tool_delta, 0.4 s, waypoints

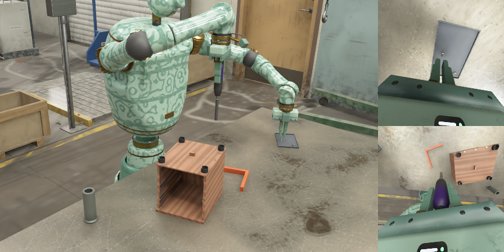R 116 398 1339, 0 100 0, -34 0 -94, 31. L 460 766 1698, 0 100 0, 99 0 -12, 6. Base. Camera 809, 1 40 92, 100 -3 0

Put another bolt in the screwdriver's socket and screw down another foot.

R500500499500500500490 L505502527500500500502
